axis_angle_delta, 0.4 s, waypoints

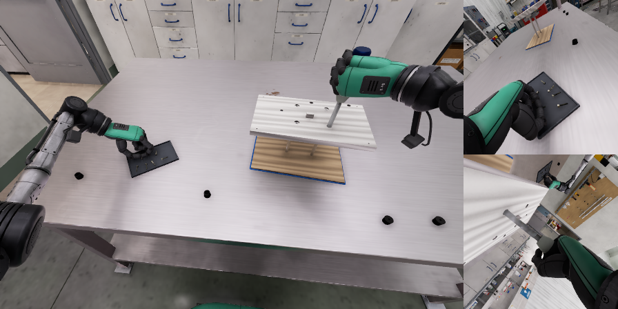R 625 -184 274, 99 8 -9, -10 98 -16, 0, tips 35 64 102, 20 38 67, 5 36 67, -9 33 63, -22 31 60. L 544 354 -3, -14 -14 -98, -39 92 -8, 0, tips 18 -40 104, 19 -54 106, 6 -45 63, -10 -43 56, -22 -42 51. Base. Head 6 39. Camera 157 9 490, 66 9 -75, 11 -99 -2

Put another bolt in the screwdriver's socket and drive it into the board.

right position: 0.2 0.0 -0.8; rotation: -0.47 -0.87 -0.13 0.5; thumb: -0.1 0.1 -0.1; index: 0.1 0.7 -1.0; middle: 0.0 0.8 -0.7; ring: -0.1 1.1 -0.9; little: -0.1 1.0 -1.2
left position: 0.1 0.0 -0.2; rotation: 0.68 0.68 -0.27 0.7; thumb: 0.0 -0.3 -0.1; index: 0.0 0.3 -0.1; middle: 0.0 0.0 0.0; ring: 0.0 0.1 0.1; little: 0.0 0.0 0.0
base: 0.0 0.0 0.0
head: 0.1 0.0
